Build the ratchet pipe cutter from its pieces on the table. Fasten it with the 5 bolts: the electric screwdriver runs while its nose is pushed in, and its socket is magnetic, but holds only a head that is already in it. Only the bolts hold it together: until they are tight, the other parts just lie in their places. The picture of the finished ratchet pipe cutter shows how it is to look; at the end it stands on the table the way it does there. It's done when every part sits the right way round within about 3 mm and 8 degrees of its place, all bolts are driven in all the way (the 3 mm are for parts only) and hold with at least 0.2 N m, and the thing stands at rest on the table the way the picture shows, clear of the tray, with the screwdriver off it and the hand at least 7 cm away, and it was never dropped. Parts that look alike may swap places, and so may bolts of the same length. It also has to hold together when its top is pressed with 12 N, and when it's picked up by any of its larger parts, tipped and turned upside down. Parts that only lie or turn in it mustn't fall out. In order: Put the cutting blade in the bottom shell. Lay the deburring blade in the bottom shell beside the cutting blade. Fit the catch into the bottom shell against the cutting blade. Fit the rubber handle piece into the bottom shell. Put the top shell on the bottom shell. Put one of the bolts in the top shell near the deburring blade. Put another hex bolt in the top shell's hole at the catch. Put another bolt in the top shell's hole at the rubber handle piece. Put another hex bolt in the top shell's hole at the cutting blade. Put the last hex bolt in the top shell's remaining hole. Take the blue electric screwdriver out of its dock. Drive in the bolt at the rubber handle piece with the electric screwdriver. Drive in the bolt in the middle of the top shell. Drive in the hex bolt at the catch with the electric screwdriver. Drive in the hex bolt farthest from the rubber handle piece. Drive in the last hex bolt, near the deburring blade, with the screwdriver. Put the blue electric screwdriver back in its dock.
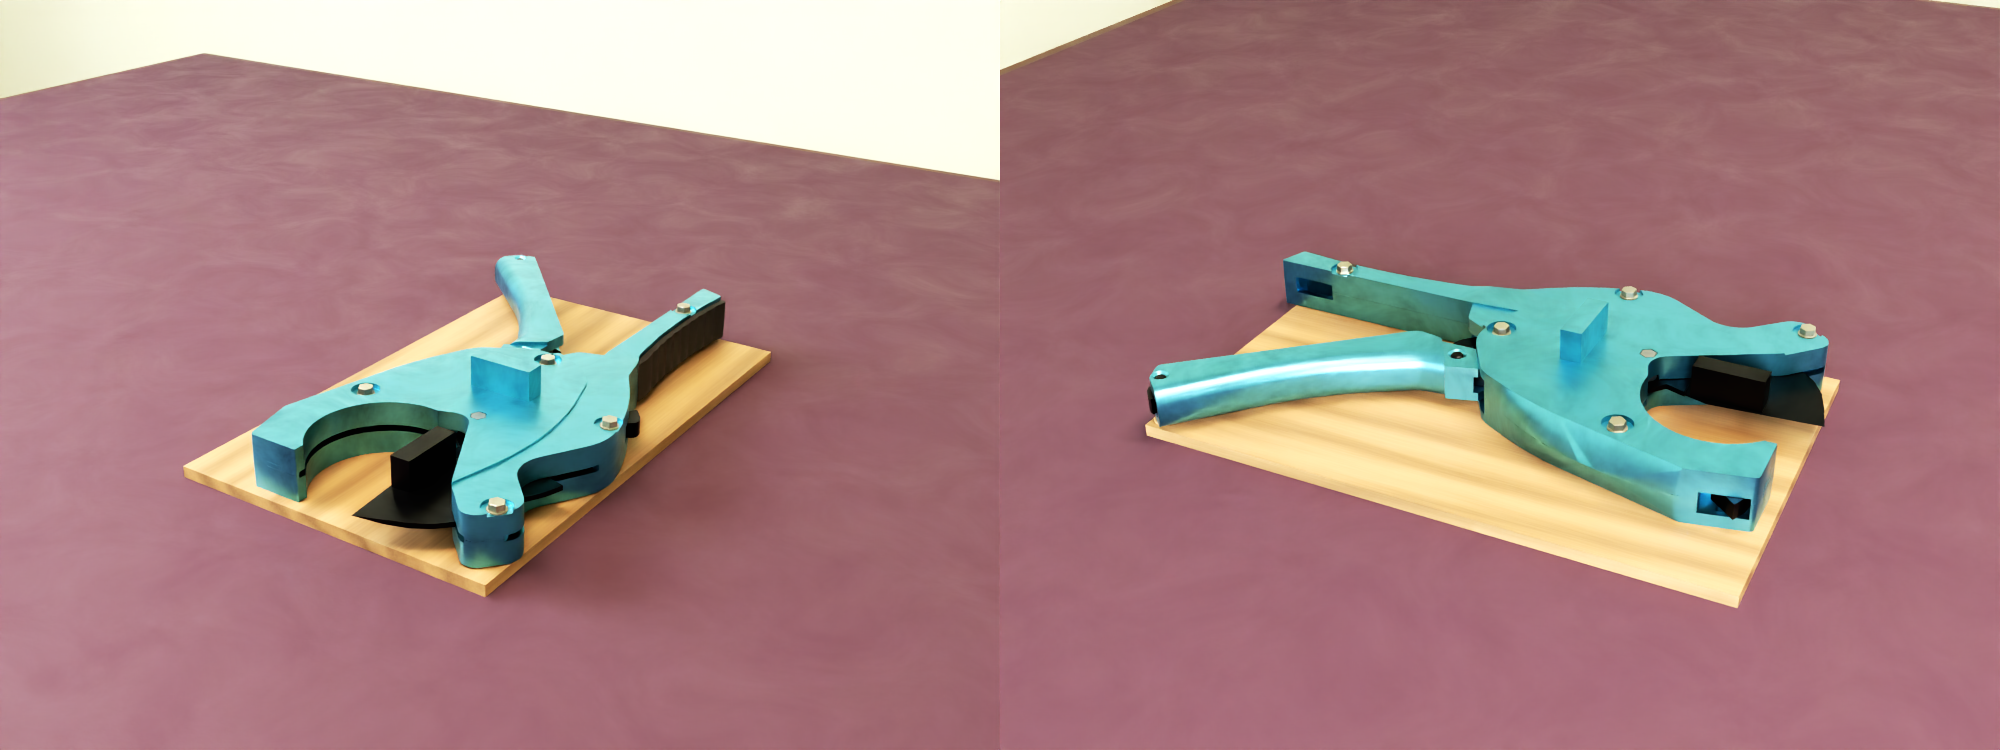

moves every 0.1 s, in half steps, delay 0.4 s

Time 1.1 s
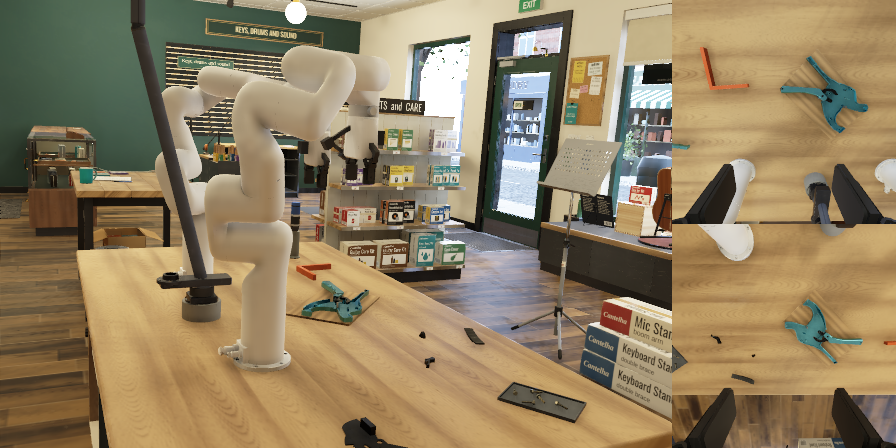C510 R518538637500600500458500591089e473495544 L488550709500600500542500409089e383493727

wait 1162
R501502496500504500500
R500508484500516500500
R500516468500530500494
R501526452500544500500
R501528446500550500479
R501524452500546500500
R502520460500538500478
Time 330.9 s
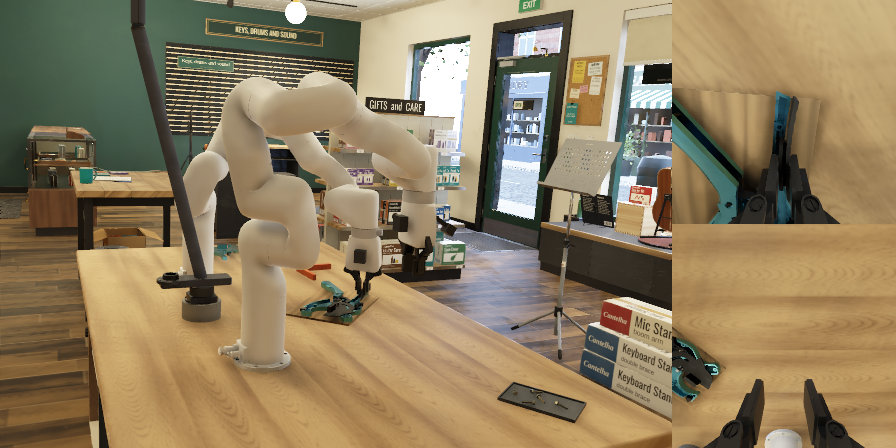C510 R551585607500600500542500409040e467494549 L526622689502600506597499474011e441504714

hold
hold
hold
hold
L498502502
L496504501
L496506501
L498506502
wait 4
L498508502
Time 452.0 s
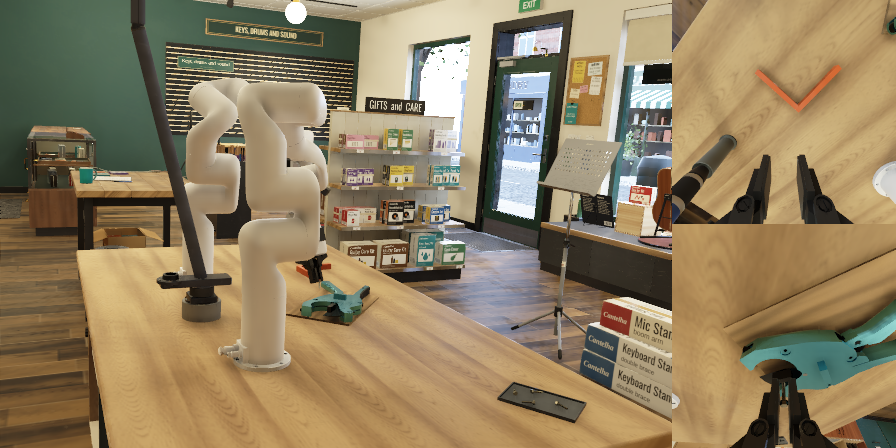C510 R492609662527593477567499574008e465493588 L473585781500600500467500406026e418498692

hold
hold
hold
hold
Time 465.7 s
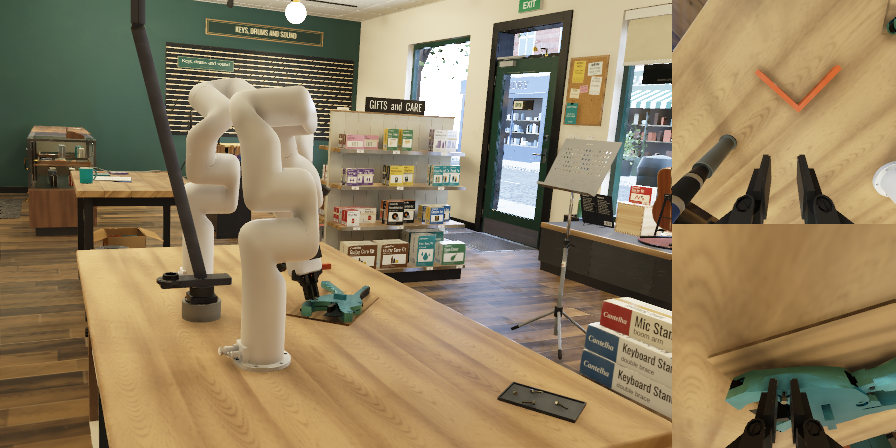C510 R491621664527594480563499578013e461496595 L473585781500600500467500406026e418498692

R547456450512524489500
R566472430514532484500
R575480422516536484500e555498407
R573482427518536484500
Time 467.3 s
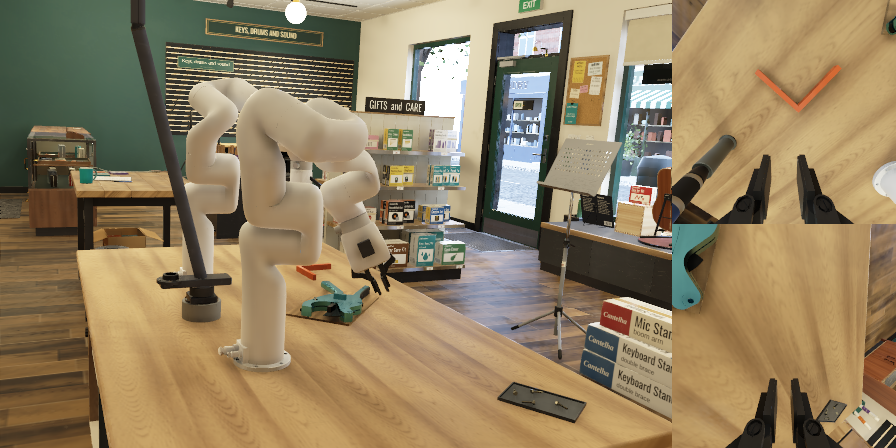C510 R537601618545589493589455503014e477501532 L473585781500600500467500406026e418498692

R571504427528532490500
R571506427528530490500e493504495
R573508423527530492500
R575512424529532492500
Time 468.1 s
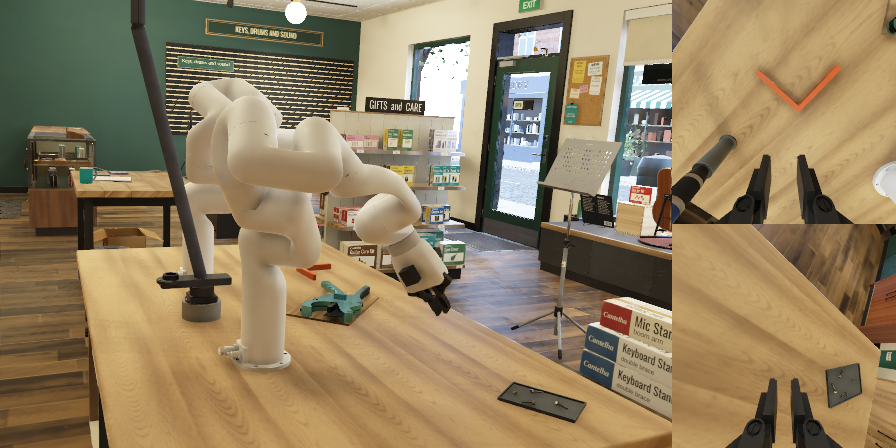C510 R569602585557582503569455443014e466507523 L473585781500600500467500406026e418498692

R573516425531528494500
R575520422533528494500
R575522426533528494500
R566532434531524496500
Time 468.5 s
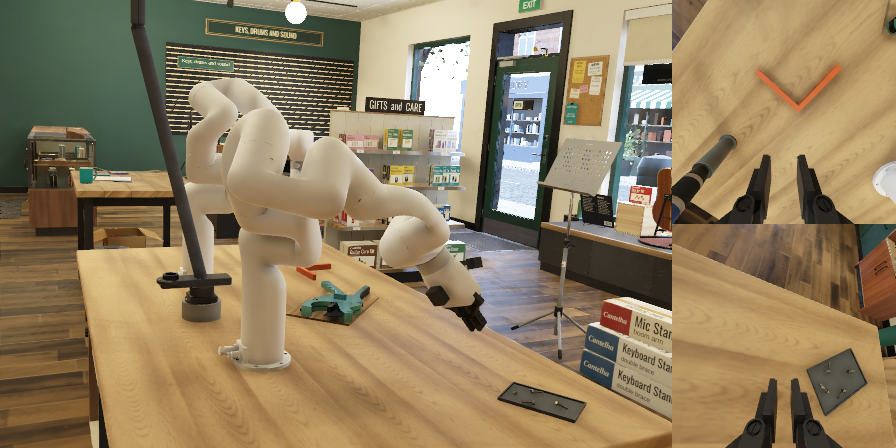C510 R585605569562578507551467420014e473514515 L473585781500600500467500406026e418498692

R552546449525518497500
R533558464514512498500
R516556486508506499500
R505542497502504498500
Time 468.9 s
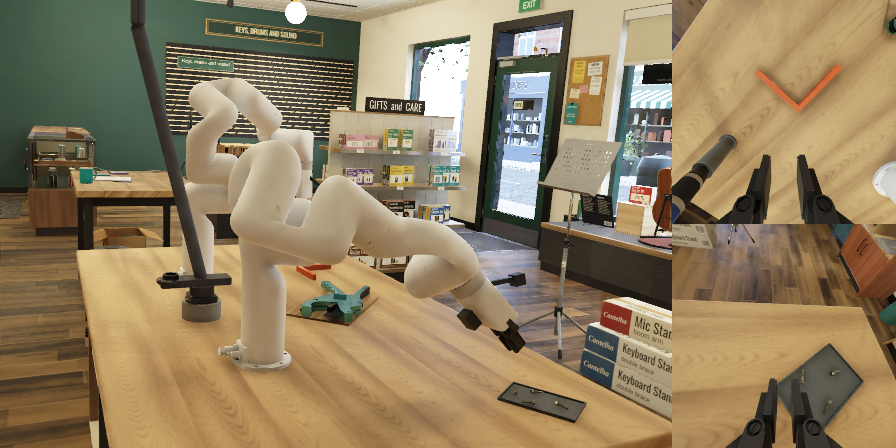C510 R603610551567573513529490405014e480534503 L473585781500600500467500406026e418498692

R500522500e499528492
hold
hold
R500498502
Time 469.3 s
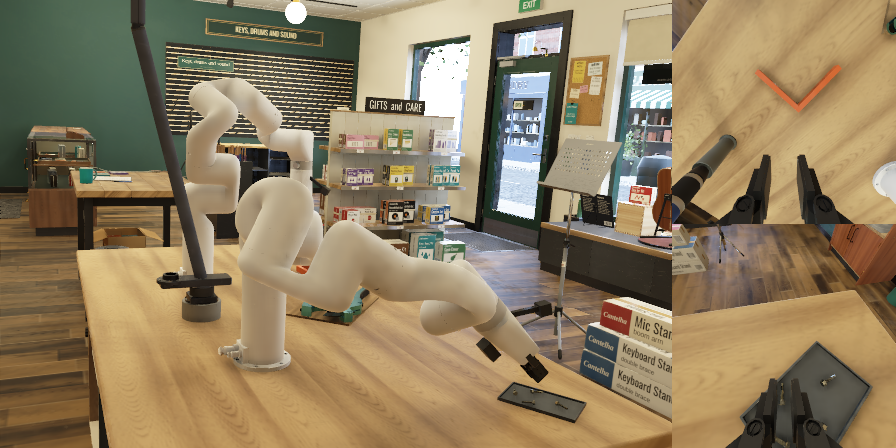C510 R609621544569571515522500402014e483543500 L473585781500600500467500406026e418498692

hold
Re515472510
R500500500e533438527
Re543428538
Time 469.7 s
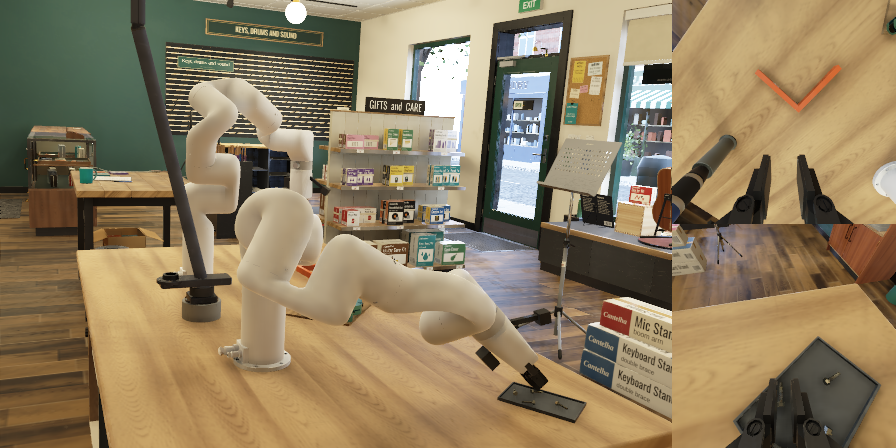C510 R609624544569571514521499402014e483547499 L473585781500600500467500406026e418498692

Re544432544
Re540444544
Re538452544
Re535460541
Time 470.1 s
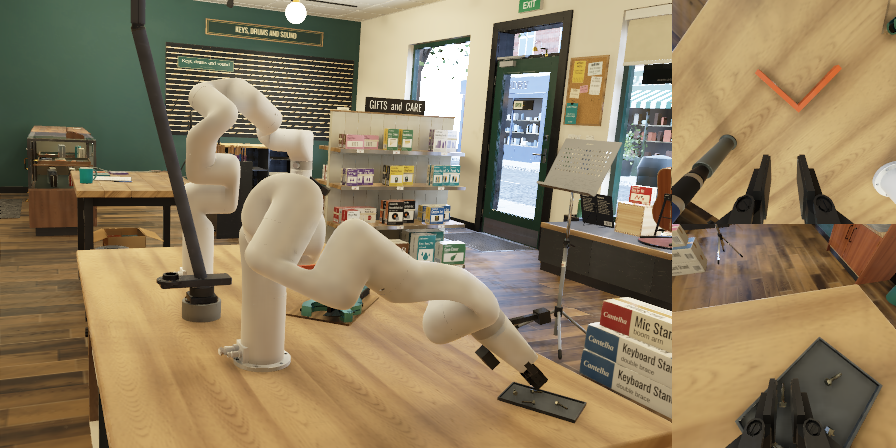C510 R609624544569571514521499402014e486541501 L473585781500600500467501406026e418498692

Re529468536
Re526474534
Re524476532
Re522480529
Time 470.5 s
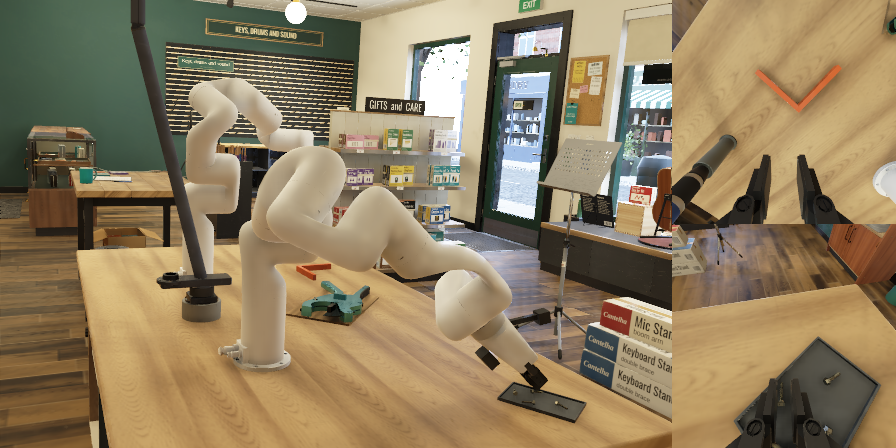C510 R609623544570570514521499402014e495529510 L473585781500600500467501406026e418498692

Re518482529
Re515484524
hold
hold
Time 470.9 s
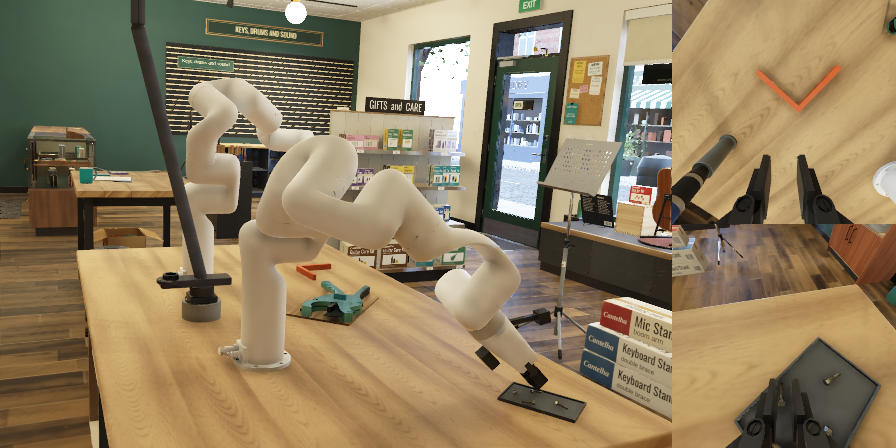C510 R609624544569570515521500402014e501522518 L473585781500600500467501406026e418498692

hold
hold
hold
hold
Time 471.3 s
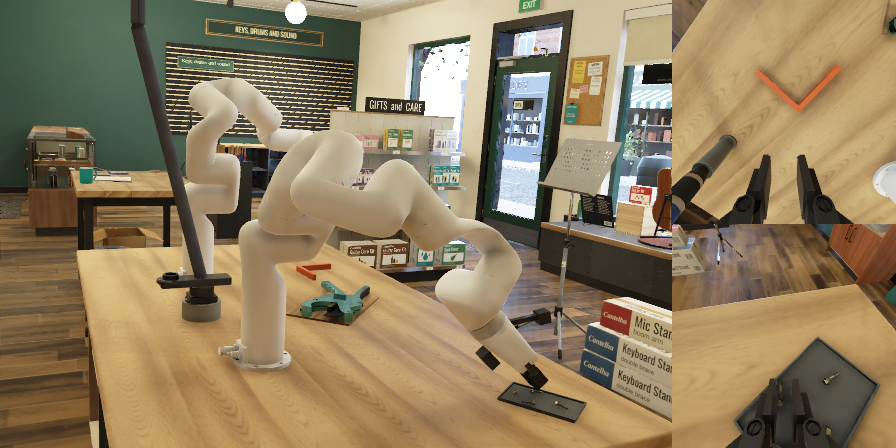C510 R609624544569571514521499402014e502521521 L473585781500600500467500406026e418498692

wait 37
R499502504502500502500
R499504506
R499506504
R498508500
R500508500
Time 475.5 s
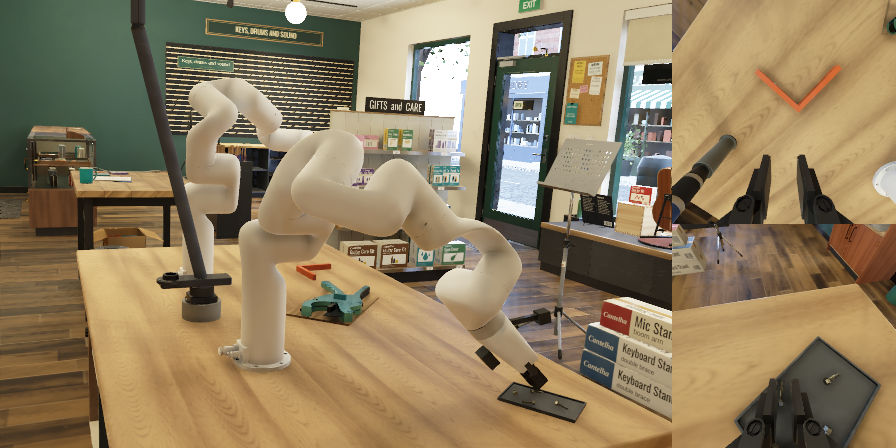C510 R609624544569571514521499402014e503520521 L473585781500600500467500406026e418498692

R500506500
R500506500
R500504500
R500504500
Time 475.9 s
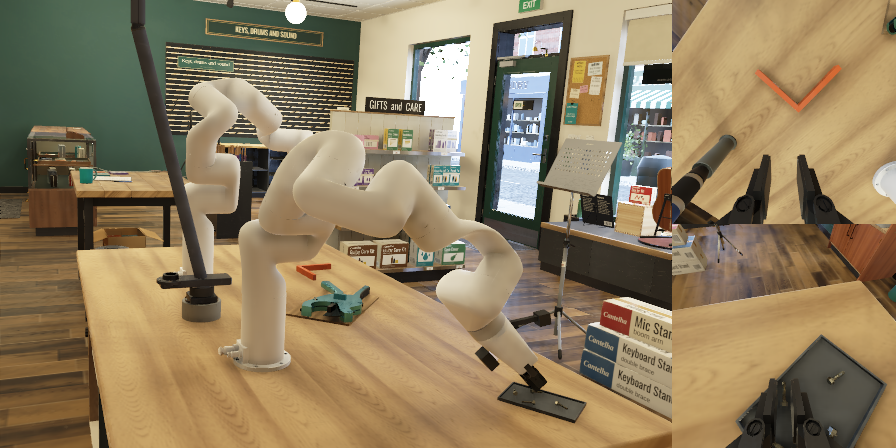C510 R609625545568571515521500402014e504521521 L473585781500600500467500406026e418498692

R500506500
R500508500
R500506500
R500508500
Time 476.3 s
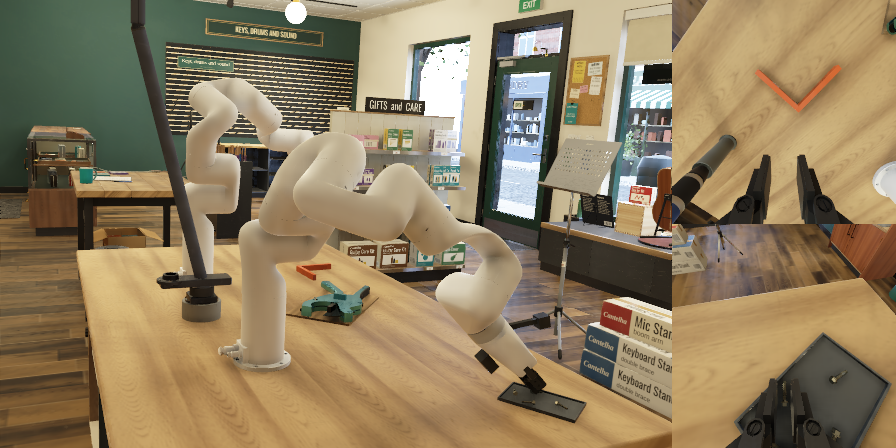C510 R609626545568571515521500402014e504522520 L473585781500600500467500406026e418498692

hold
hold
R500506500
hold
hold
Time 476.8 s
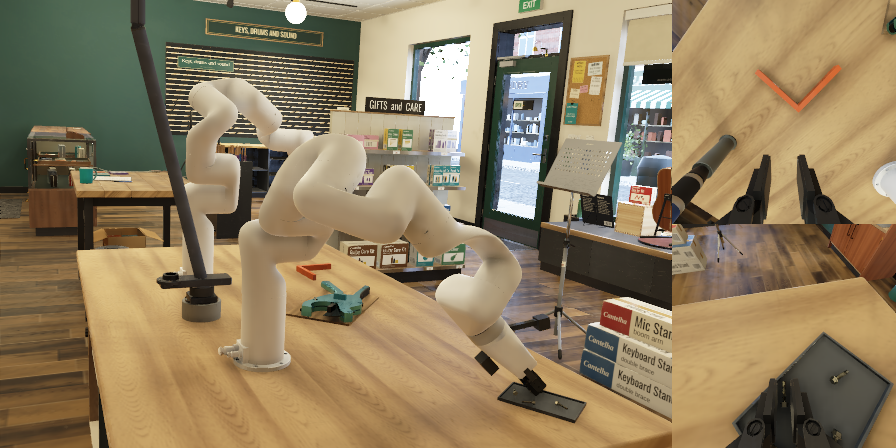C510 R609627545569571515521500402013e504522520 L473585781500600500467500406026e418498692

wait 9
Re497510490
hold
hold
hold
hold
hold
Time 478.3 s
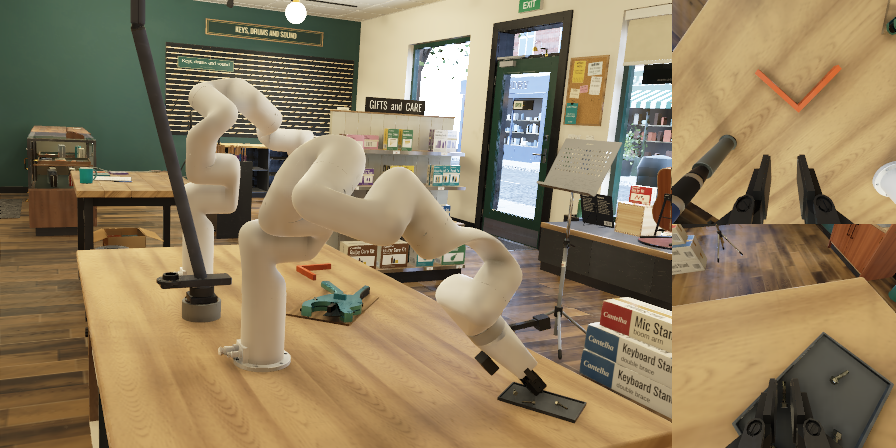C510 R609627545569571515521500402013e503523519 L473585781500600500467500406026e418498692

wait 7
R498506500500500500493
hold
hold
hold
R498502500
hold
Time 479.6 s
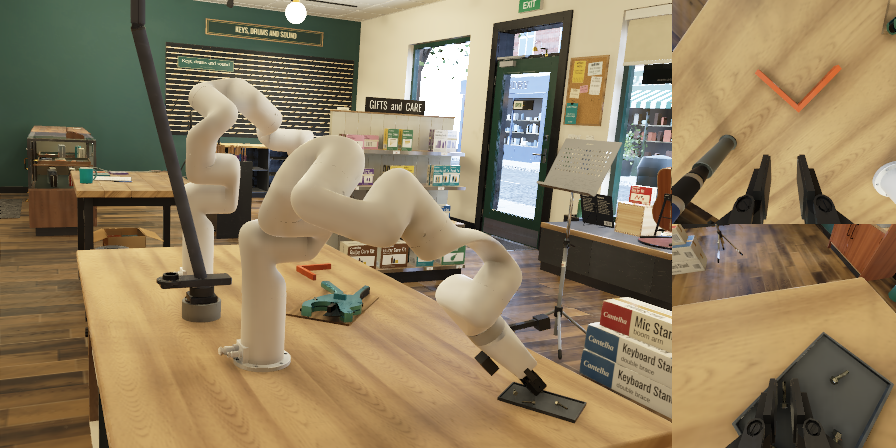C510 R609627545569571515521500402013e503523518 L473585781500600500467500406026e418498692

R500506500
hold
hold
hold
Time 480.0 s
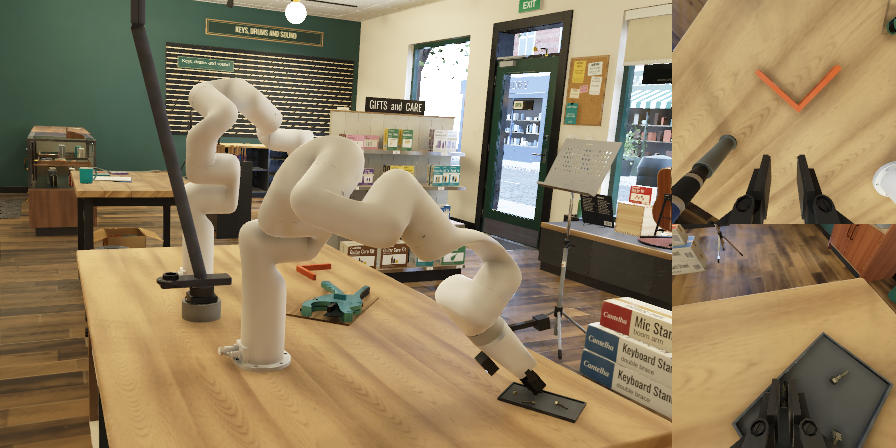C510 R609627545569571515521500402008e503523518 L473585781500600500467500406026e418498692

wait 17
R500496500
R500478500
R502448502e487470518
R502420502
R500408500
R502408502
R500418500
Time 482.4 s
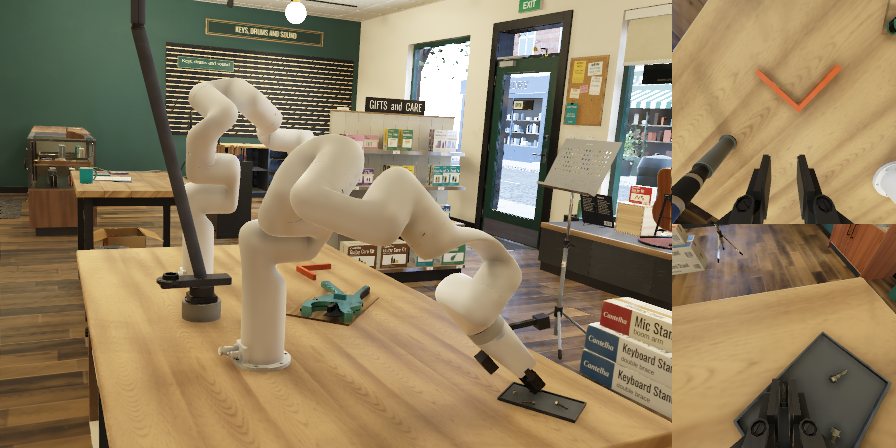C510 R609625545569571515521500402008e503522519 L473585781500600500467500406026e418498692

R502438502
R502458502
hold
hold
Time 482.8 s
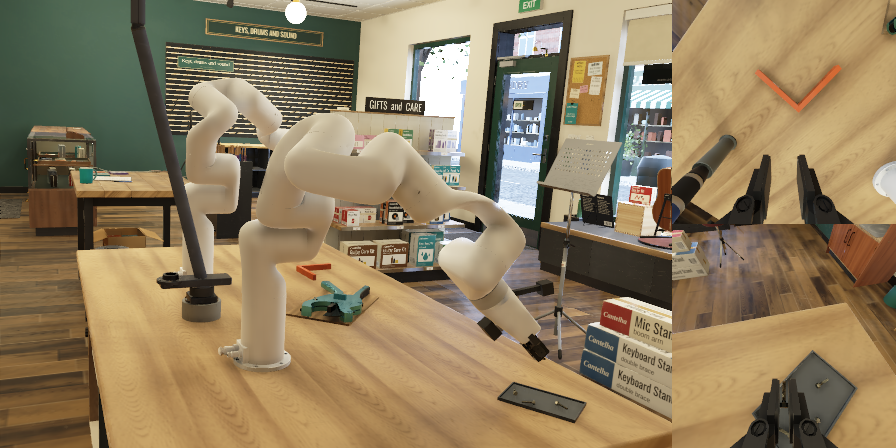C510 R609604545569571514521500402008e497508531 L473585781500600500467500406026e418498692

R500502498
hold
hold
hold
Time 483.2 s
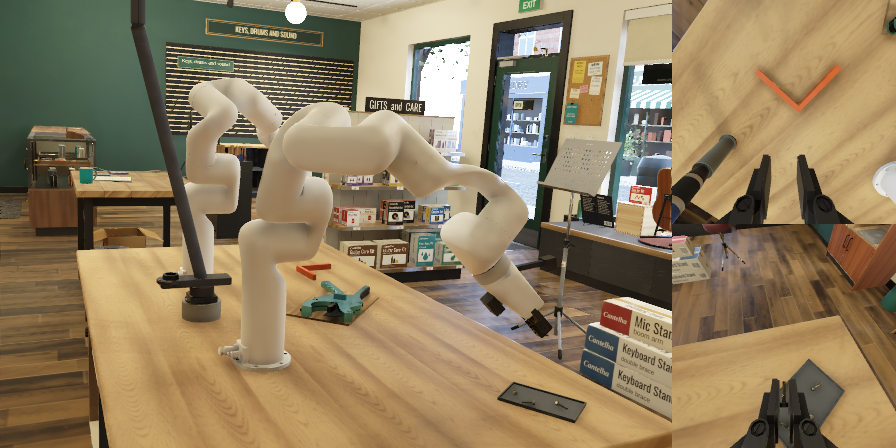C510 R609597546569571515521500402008e497506535 L473585781500600500467501406026e418498692

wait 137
R492504513500504502500
R484510530497512506500
R474514557495518507500
R460518573493522509500
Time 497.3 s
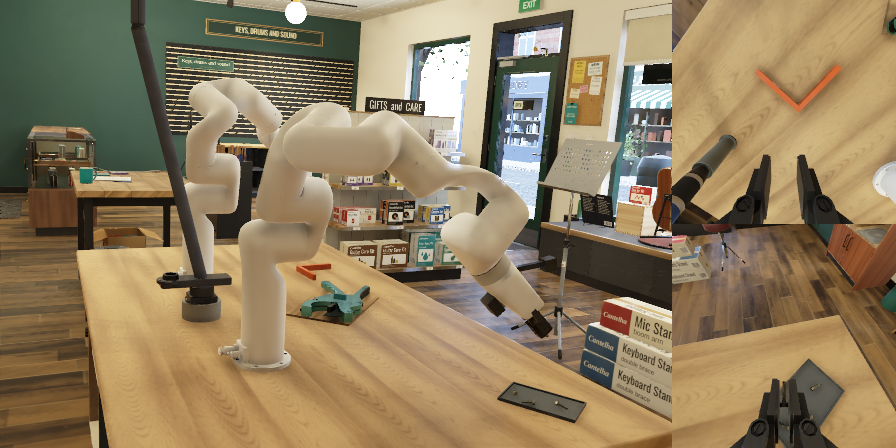C510 R609597545569571515521500402008e497506535 L473585781500600500467500406026e418498692

R448520584493522509500
R446512585493520507500
R444508585495516507500
R444506583495512507500
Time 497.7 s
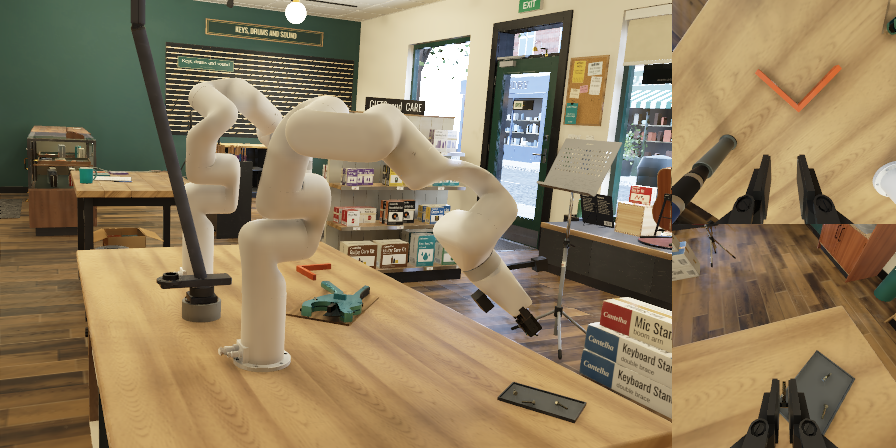C510 R604600556566575505509498400008e496499549 L473585781500600500467501406026e418498692

R442506587497508508500
R438506594497506510500
R440508587496506512500
R439508589498504514500
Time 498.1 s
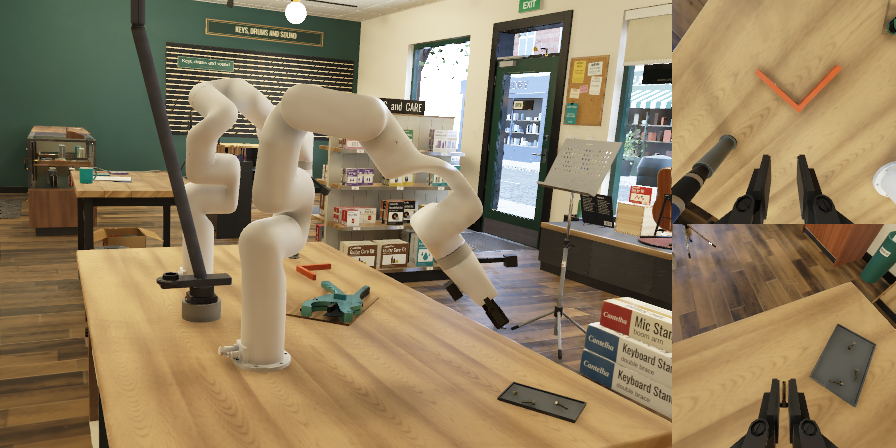C510 R592602574562579494497494400008e486493566 L473585781500600500467501406026e418498692

R439506590502504516500
R442502587501504518500
R437502588503504523500
R436502586505506525500
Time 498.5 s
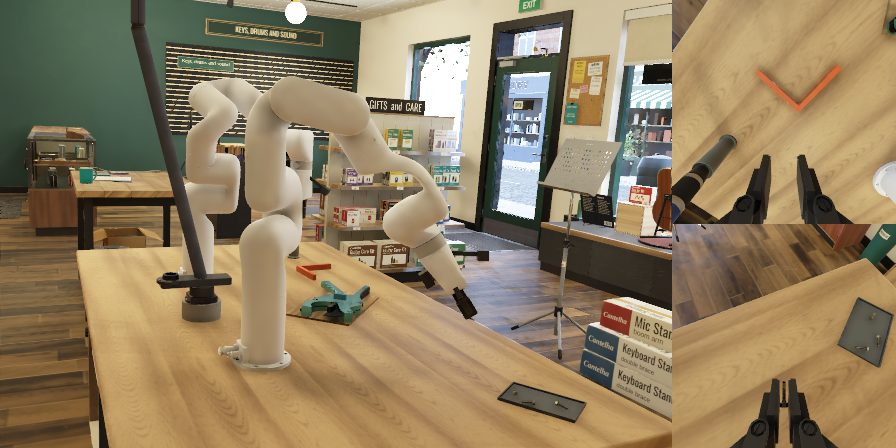C510 R579604594554584490494492401008e476491573 L473585781500600500467500406026e418498692

R436504586506508531500
R436504586509508538500
R438506584510508544500
R438506584512508548500
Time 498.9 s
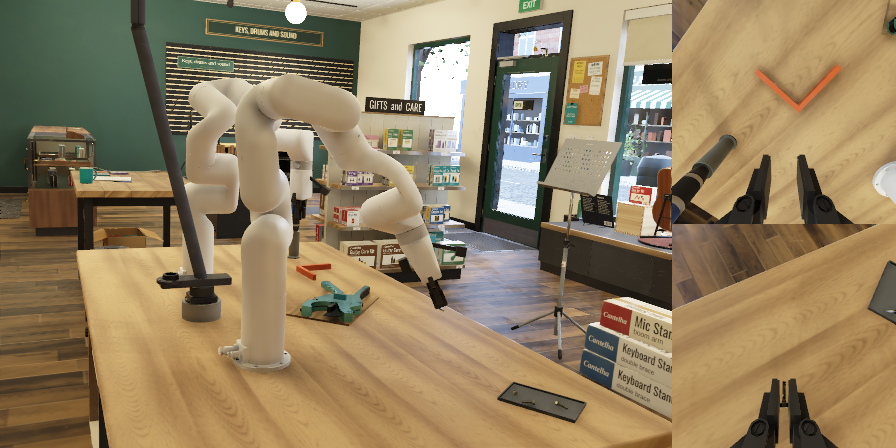C510 R565605613539591490492493401008e470491575 L473585781500600500467500406026e418498692

R443504577512508548500
R445500575513506550500
R448498570511506550500
R449500566511506550500
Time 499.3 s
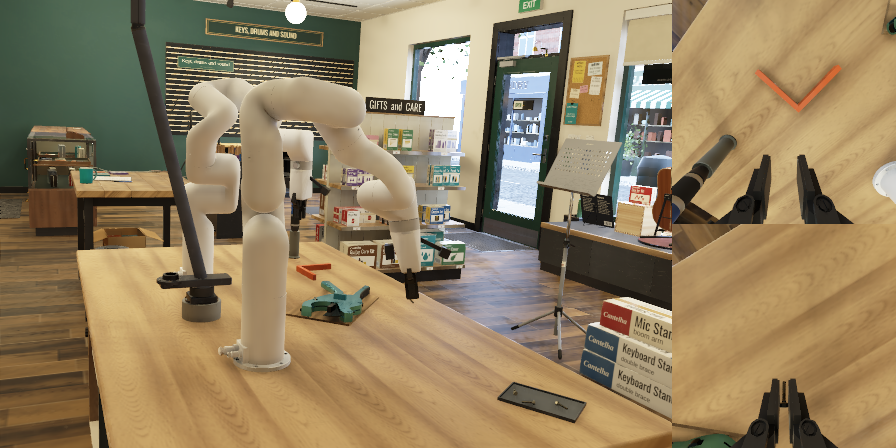C510 R551606631509599495488496401008e476492577 L473585781500600500467500406026e418498692

R449500564511504552500
R451502560509502550500
R458520555508500544500
R470544542507502535500
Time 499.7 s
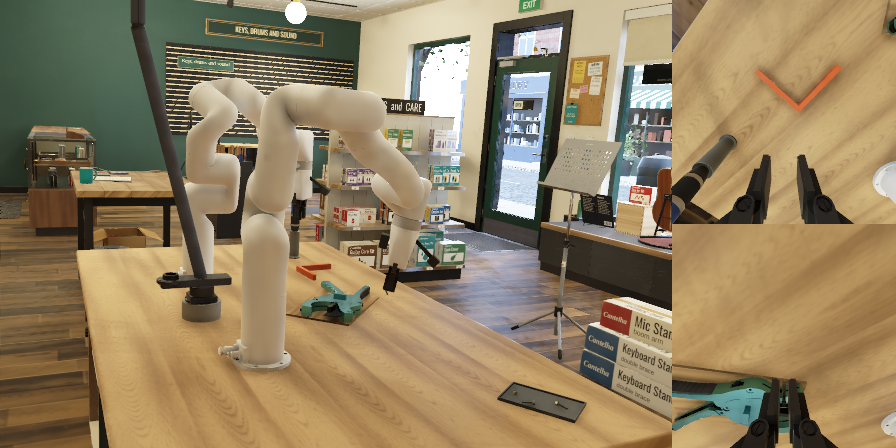C510 R540606645477597503485499401008e485494579 L473585781500600500467501406026e418498692

R484556526505502523500
R496552512503500510500
R504532503
hold
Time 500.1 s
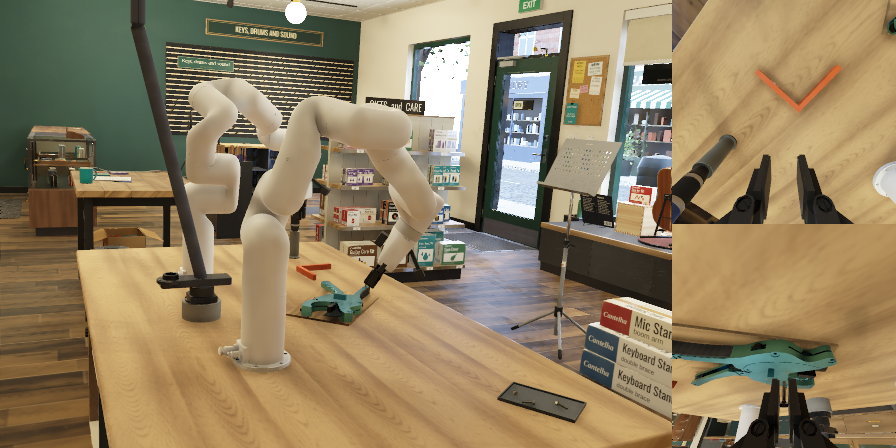C510 R530608658446584509485500401008e500500584 L473585781500600500467501406026e418498692

hold
R500502498
hold
hold
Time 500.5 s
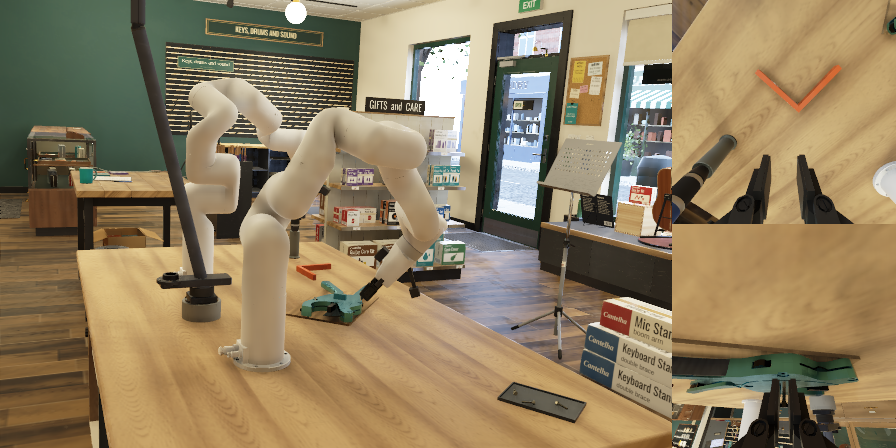C510 R528617660440579510485501401008e510507587 L473585781500600500467501406026e418498692

hold
hold
hold
hold
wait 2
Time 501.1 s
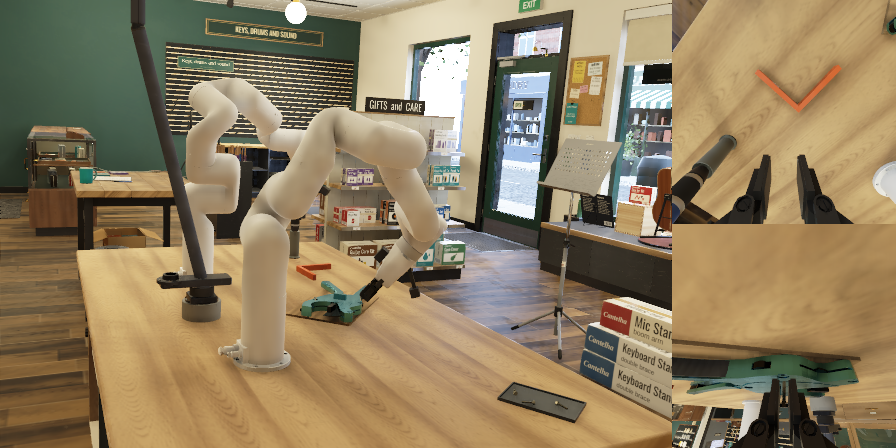C510 R528617660440579510484501401008e510507587 L473585781500600500467500406026e418498692

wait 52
R500502502
R497504504
R497506504500498498500
R498506502
R500506500
R500506500
R500506500
R500506500
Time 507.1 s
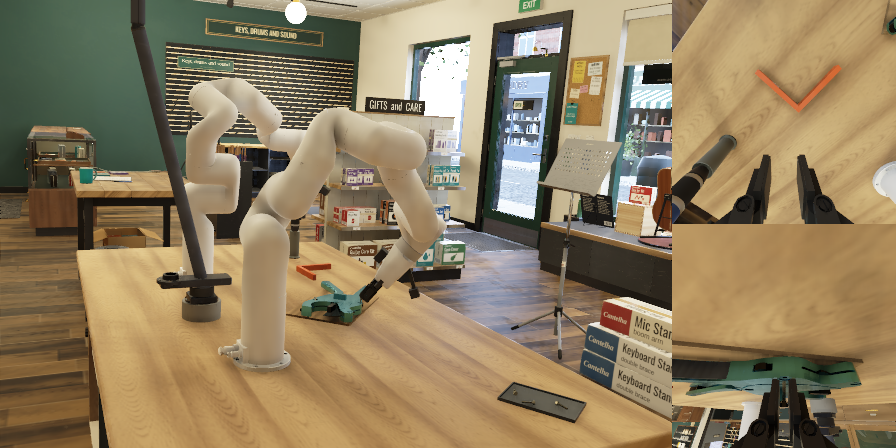C510 R528618661441580510485501401008e510507587 L473585781500600500467500406026e418498692

R500506500
R500506500
R500506500
R500506500
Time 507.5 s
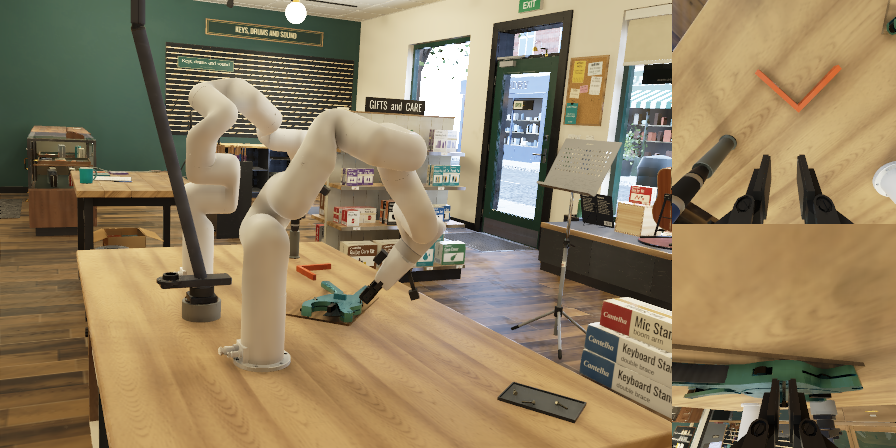C510 R528619661441580510485501401008e511507587 L473585781500600500467500406026e418498692

R500506500
R500504500
hold
hold
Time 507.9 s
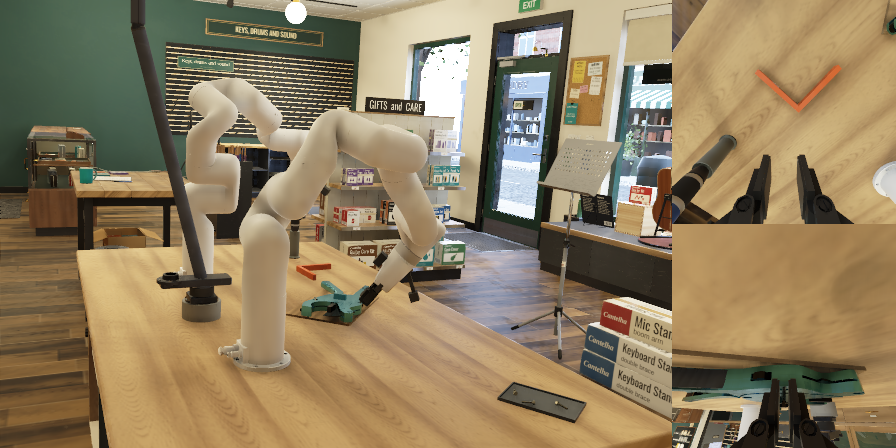C510 R528621661440580510485501401008e512508588 L473585781500600500467500406026e418498692

hold
hold
R500500500
R500502500
R500506500
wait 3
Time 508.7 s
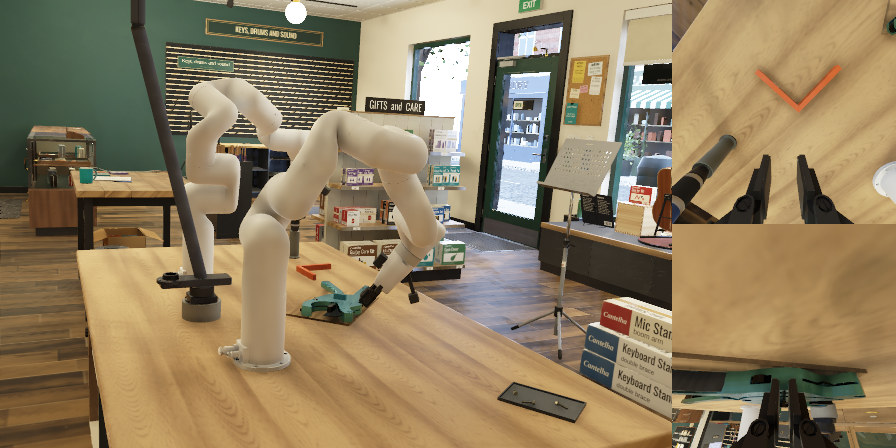C510 R528622661441580510485501401008e512508588 L473585781500600500467500406026e418498692

hold
Re487496518
hold
hold
hold
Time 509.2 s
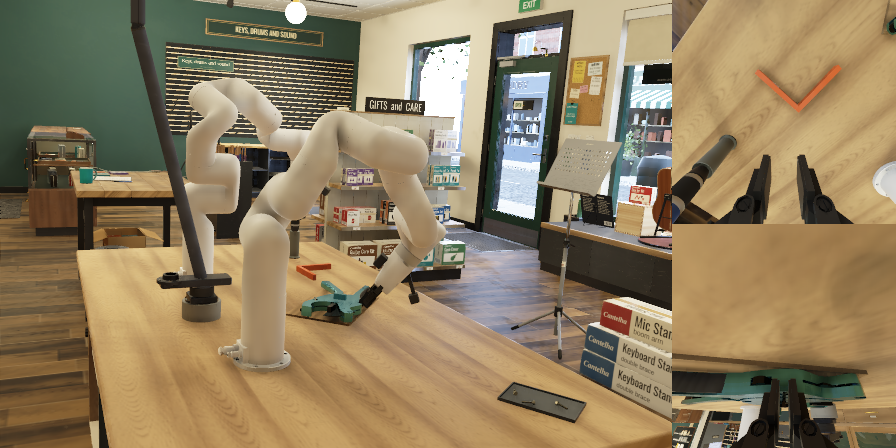C510 R528622661440580510485501401008e512508588 L473585781500600500467500406026e418498692

hold
hold
hold
hold
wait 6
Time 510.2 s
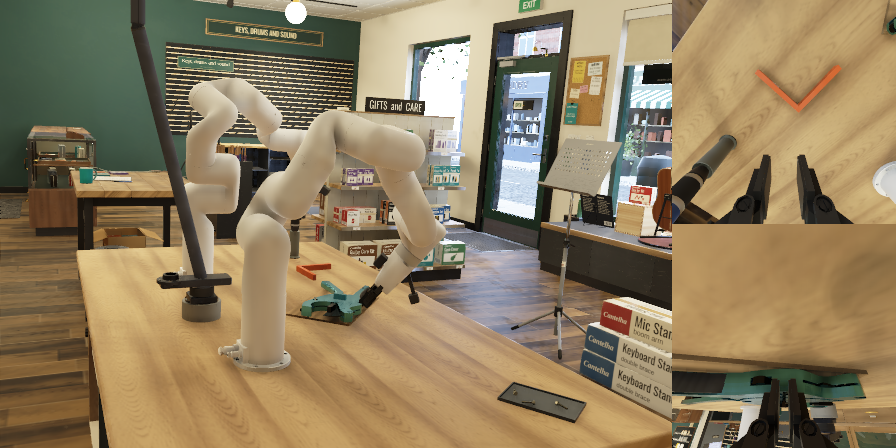C510 R528622661440580510485501401008e510508590 L473585781500600500467500406026e418498692

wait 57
R498504500500500500505
R498502500
hold
hold
R498496500
R498478500
R501456496498502500500
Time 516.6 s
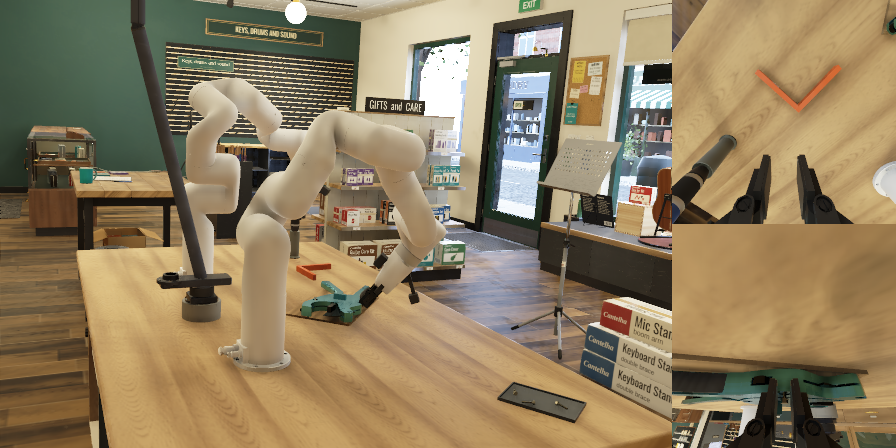C510 R528622661440580510485501401014e510508590 L473585781500600500467500406026e418498692

R500442484496502497500
R495444465493502495500
R488454438485502490500
R486466413478504485500
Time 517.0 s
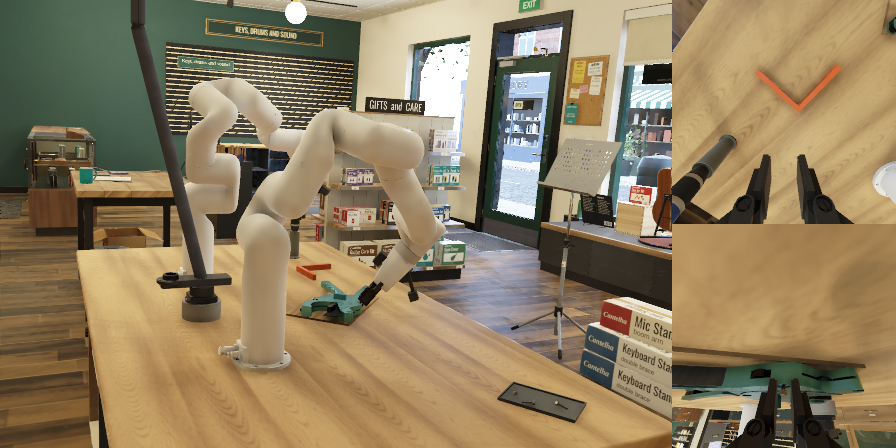C510 R528617660441580510485500401014e508506589 L473585781500600500467500406026e418498692

R489472404476506483500
R492474400476506481500
R498476399475504478500
R502480401475504478500
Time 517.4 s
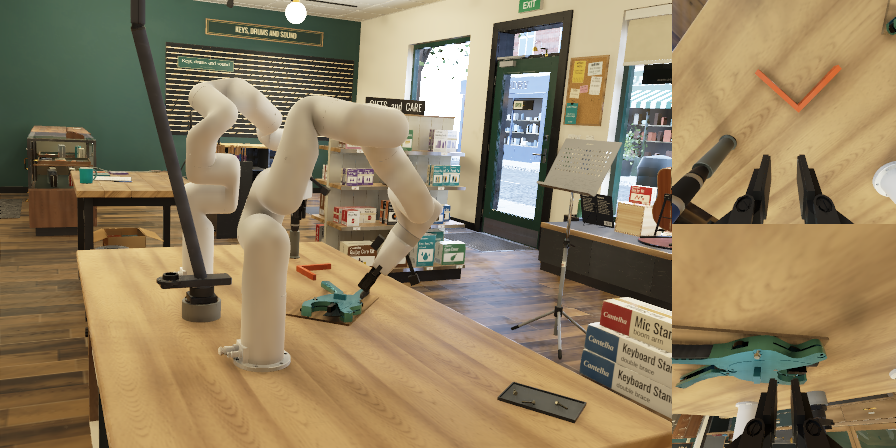C510 R526608650446584504483494402014e499499585 L473585781500600500467500406026e418498692

R508480400475506478500
R516482397473508476500
R522484398473508474500
R528484399476506472500
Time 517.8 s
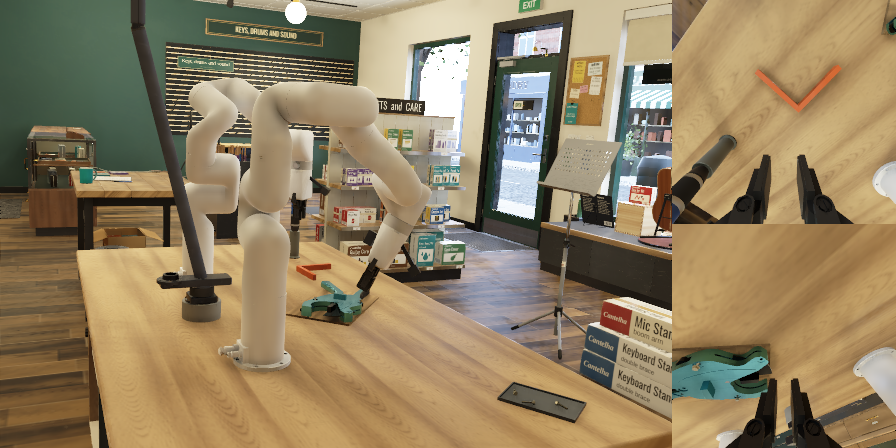C510 R525602629459591491476480405014e480492578 L473585781500600500467500406026e418498692

R534488402476506472500
R539492405476508472500
R547498408478508471500
R555500409478506469500
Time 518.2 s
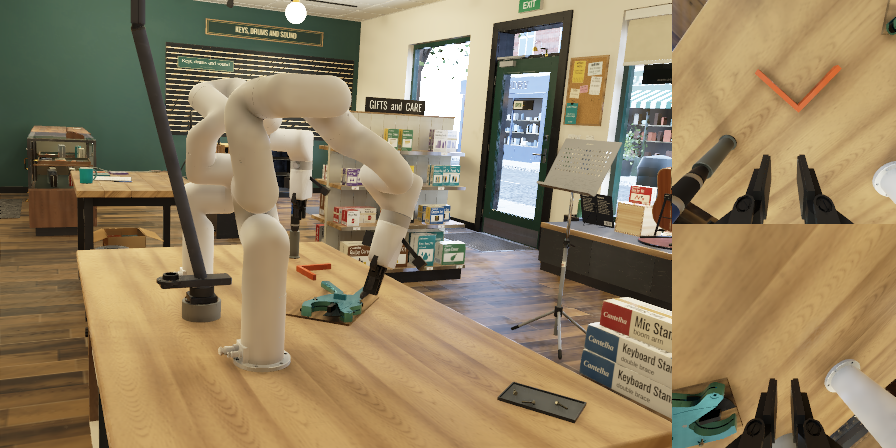C510 R529598604477594474464467412014e461491572 L473585781500600500467500406026e418498692

R560502413480506467500
R568502419480506467500
R571504423482506467500
R575508428484504468500
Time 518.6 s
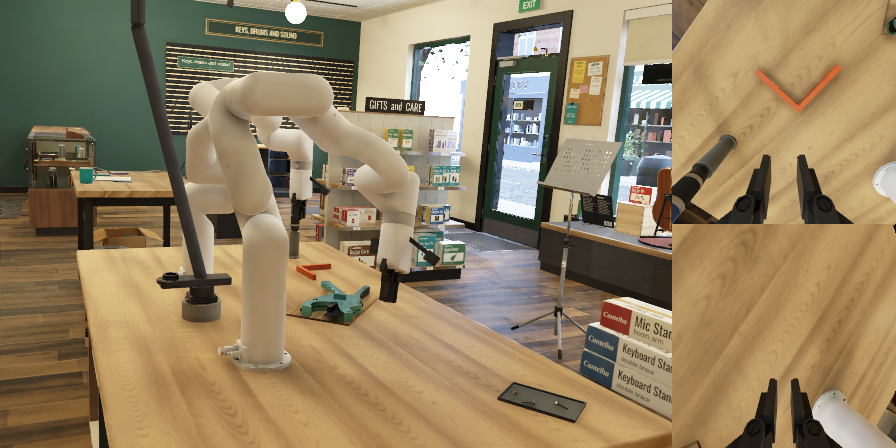C510 R538597586492592462453463420014e456492571 L473585781500600500467500406026e418498692

R578512430484504468500
R583512437484504468500
R585516439486504468500
R585518443488502468500
